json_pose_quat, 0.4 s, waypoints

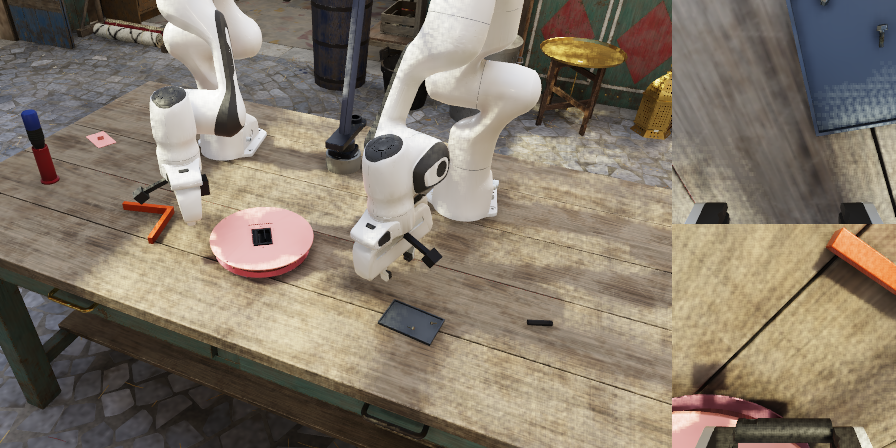R 482 -181 850, 1 1 -100, -71 -71 -2, 48. L 452 310 844, -10 14 -99, 92 -36 -14, 57. Camera 1332 540 1603, -74 -31 -59, -40 92 2
{"right": {"position": [0.482, -0.181, 0.850], "rotation": [0.008, -0.923, 0.384, -0.002], "gripper": 0.048}, "left": {"position": [0.452, 0.310, 0.844], "rotation": [0.086, -0.825, -0.558, -0.001], "gripper": 0.057}}

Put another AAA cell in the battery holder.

{"right": {"position": [0.434, -0.032, 0.856], "rotation": [0.010, -0.886, 0.463, -0.008], "gripper": 0.044}, "left": {"position": [0.441, 0.469, 0.845], "rotation": [0.037, -0.931, -0.362, 0.005]}}
